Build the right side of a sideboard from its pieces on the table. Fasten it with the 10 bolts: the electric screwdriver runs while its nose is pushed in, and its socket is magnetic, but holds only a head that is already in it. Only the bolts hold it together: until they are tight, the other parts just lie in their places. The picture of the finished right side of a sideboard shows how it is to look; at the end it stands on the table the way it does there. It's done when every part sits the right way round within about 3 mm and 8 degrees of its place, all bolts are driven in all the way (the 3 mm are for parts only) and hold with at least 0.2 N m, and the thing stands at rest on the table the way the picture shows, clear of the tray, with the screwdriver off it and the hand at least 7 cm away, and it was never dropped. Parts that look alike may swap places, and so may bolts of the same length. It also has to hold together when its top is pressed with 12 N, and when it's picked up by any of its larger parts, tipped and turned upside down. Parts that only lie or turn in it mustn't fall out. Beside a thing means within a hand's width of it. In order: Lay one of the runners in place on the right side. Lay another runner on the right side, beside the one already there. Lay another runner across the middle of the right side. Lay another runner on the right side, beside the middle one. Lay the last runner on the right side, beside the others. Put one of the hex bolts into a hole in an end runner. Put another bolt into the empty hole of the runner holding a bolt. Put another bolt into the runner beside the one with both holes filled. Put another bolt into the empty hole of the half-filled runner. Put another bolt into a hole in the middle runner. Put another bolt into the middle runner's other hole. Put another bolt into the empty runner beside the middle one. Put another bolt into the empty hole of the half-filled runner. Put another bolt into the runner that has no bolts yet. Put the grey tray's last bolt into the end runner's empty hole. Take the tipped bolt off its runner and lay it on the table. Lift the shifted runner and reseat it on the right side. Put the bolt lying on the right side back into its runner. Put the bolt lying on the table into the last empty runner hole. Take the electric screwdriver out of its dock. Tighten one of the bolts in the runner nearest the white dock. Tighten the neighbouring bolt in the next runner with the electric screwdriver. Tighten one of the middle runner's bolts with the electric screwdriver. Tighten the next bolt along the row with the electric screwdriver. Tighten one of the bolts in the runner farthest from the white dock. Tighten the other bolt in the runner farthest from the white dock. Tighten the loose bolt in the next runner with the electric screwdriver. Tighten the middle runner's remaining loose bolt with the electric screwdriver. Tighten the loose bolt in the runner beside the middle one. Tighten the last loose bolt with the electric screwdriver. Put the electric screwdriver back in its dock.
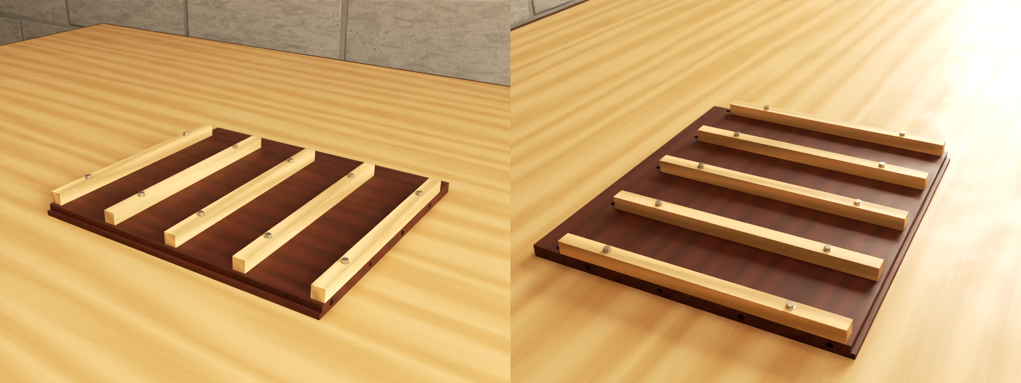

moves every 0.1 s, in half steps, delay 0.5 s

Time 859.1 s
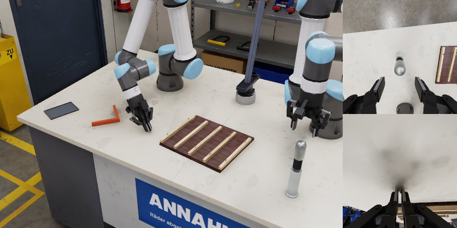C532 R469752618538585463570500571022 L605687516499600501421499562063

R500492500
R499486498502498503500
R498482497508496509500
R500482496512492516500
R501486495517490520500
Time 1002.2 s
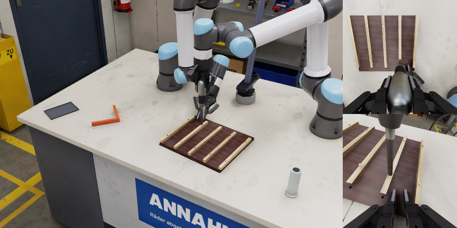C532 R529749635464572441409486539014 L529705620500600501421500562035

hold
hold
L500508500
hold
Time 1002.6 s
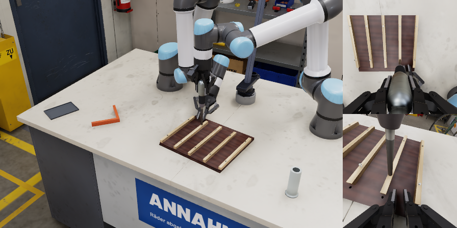C532 R529749635464572441409486539014 L529705620500600501421500562035

hold
hold
hold
hold
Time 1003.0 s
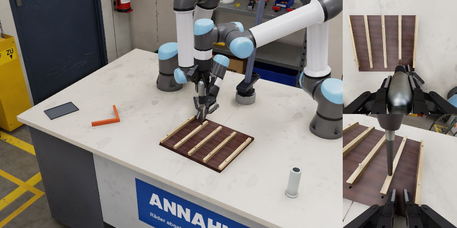C532 R529749635464572441409486539014 L529705620500600501421500562035

hold
L502508499
hold
hold
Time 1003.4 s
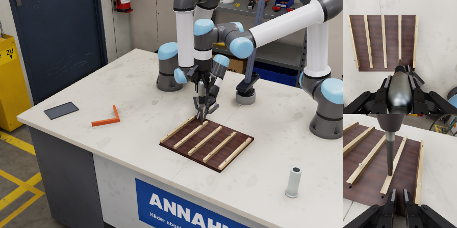C532 R529749635464572441409486539014 L529706620500600501421500562035

hold
hold
hold
L500506500
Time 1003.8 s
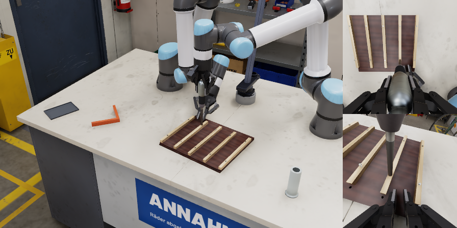C532 R529749635464572441409486539014 L529706620500600501421500562035

hold
L500508500
hold
hold
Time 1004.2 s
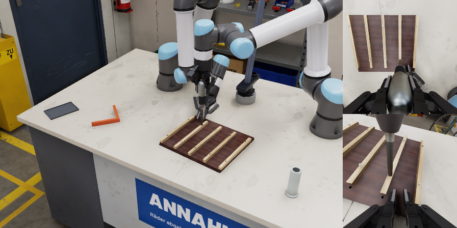C532 R529749635464572441409486539014 L529706620500600501421500562035

hold
L501508502
hold
hold
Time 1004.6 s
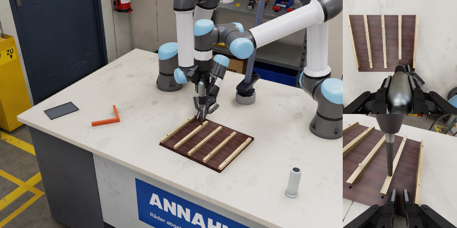C532 R529749635464572441409486539014 L529706620500600501421500562035

hold
L502508499
hold
hold
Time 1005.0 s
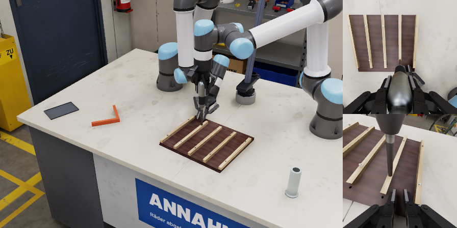C532 R529749635464572441409486539014 L529706620500600500421500562035

hold
hold
hold
hold
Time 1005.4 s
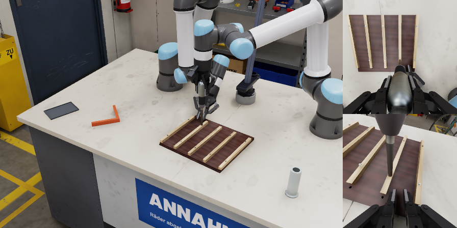C532 R529749635464572441409486539014 L529707620500600500421500561035

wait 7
L500506500
L500500500
L503490498
L508480493
L516472484
L528472469
L539480460
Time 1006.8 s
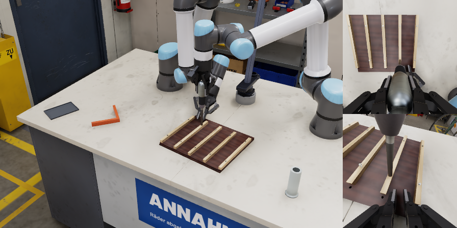C532 R529749635464572441409486539014 L529706620500600500421500562035

L545492455
L543500458
L530502468
L517502481
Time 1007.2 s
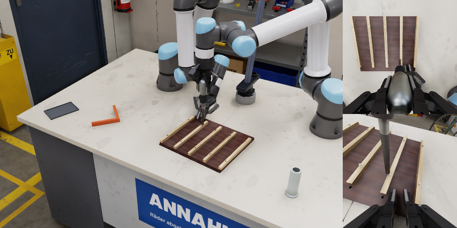C532 R529749635464572441409487539014 L531702617500600500421499562035

L507500491
hold
L500498500
hold
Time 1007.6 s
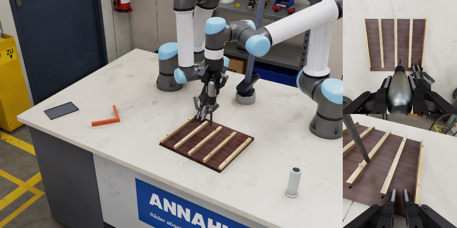C532 R529749635464572441409487539014 L540701608499600501421499562035

hold
hold
hold
hold
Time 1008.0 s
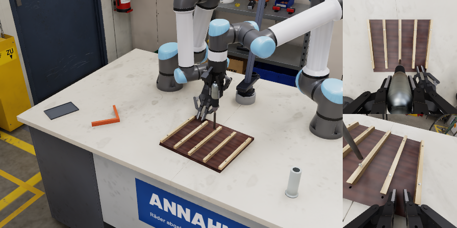C532 R529749635464572441409486539014 L542701607500600500421500562035

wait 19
L501498502
L505498504
L507500508
L508504509
L507506508
L505508504
L501508502
L498508501
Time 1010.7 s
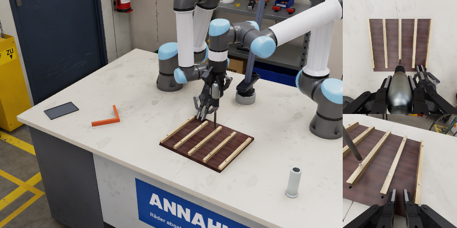C532 R529749635464572441409486539014 L543702608500600500421500562035

L498508501
L500512500
L500512500
L500510500
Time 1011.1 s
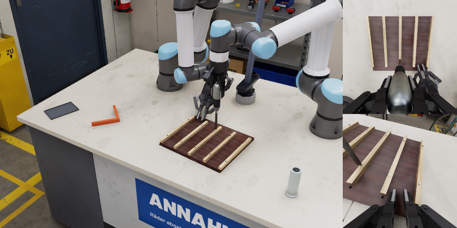C532 R529749635464572441409487539014 L544704609500600500421500562035

L500508500
hold
hold
hold
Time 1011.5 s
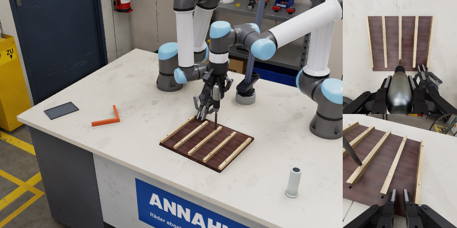C532 R529749635464572441409486539014 L543705609500600500421500562035

hold
hold
hold
hold
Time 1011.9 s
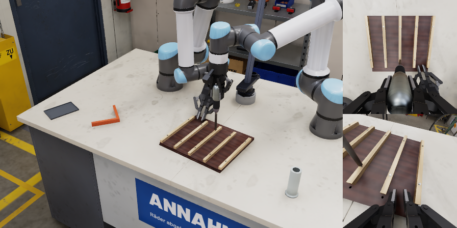C532 R529749635464572441409486539014 L543705609500600500421500562035

hold
hold
hold
hold
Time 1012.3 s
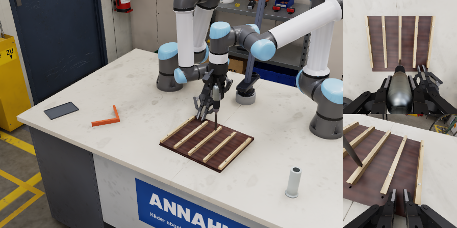C532 R529749635464572441409486539014 L543705609500600500421500562035

L502508499
hold
hold
L500506500
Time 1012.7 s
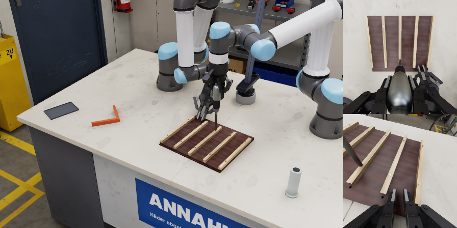C532 R529749635464572441409486539014 L543705609500600500421500562035

hold
L500508500
hold
hold
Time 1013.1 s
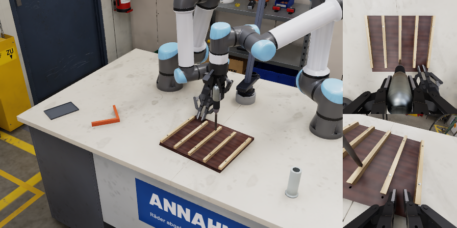C532 R529749635464572441409486539014 L543705608500600500421500562035

L500508500
hold
hold
L501508502
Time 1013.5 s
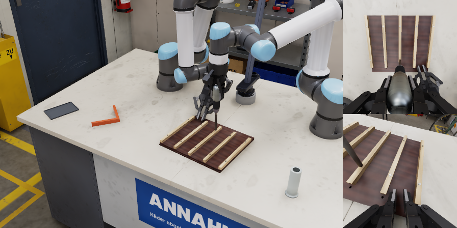C532 R529749635464572441409486539014 L543705608500600500421500562035

hold
hold
hold
hold
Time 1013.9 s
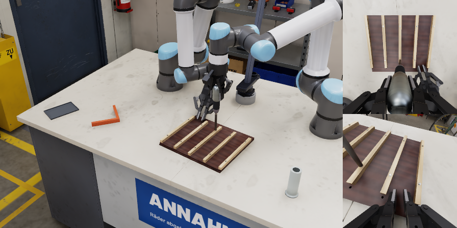C532 R529749635464572441409486539014 L543706608500600500421500562035

hold
hold
hold
hold
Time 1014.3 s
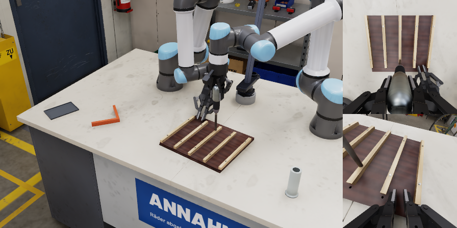C532 R529749635464572441409486539014 L543706609500600500421500562035

hold
L500508500
hold
hold
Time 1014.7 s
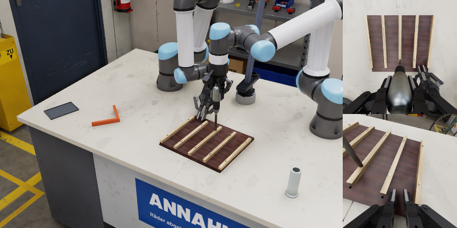C532 R529749635464572441409486539014 L543706609500600500421500562035

hold
hold
L500508500
hold
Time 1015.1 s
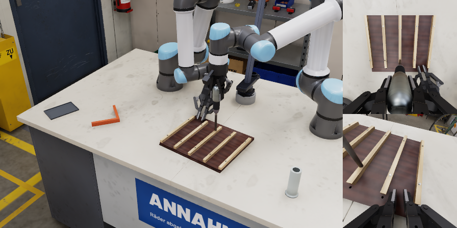C532 R529749635464572441409486539014 L543706609500600500421500562035

L502508499
hold
hold
L500508500
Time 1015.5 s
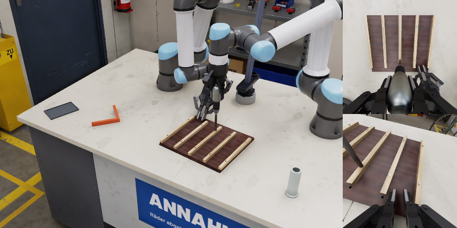C532 R529749635464572441409486539014 L543706609500600500421500562035

hold
hold
hold
hold
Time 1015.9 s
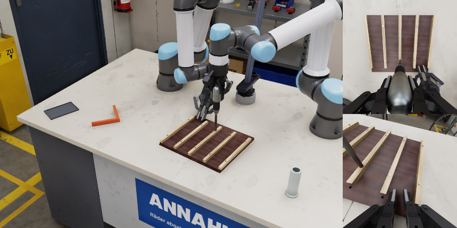C532 R529749635464572441409486539014 L543706608500600500421500562035

L500508500
hold
hold
L503508501
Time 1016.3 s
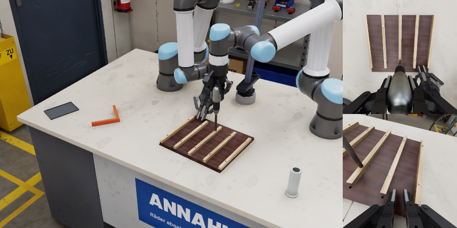C532 R529749635464572441409486539014 L543707608500600500421500562035

hold
hold
L500508500
hold
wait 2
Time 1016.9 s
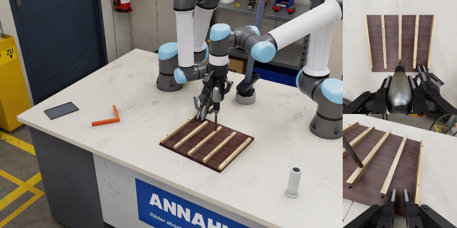C532 R529749635464572441409486539014 L544707609500600500421500562035

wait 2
L500506500
L500502500
L500496500
L504484495
L509474488
L524470474
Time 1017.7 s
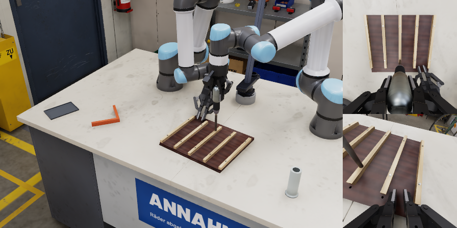C532 R529749635464572441409486539014 L543707609500600500421500562035

L539478463497500499500
L546488456
L546496456498500501500
L536502467
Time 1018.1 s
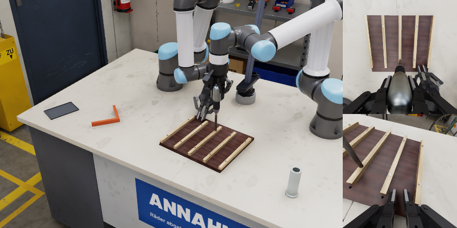C532 R529749635464572441409486539014 L544704608500600501421499562035

L523502477497500499500
L510500489
hold
L500498500
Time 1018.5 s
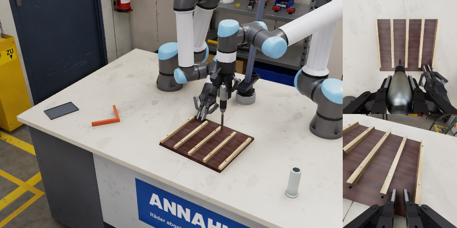C532 R529749635464572441409487539014 L552701600499600500421500562035

L500498500
hold
hold
hold
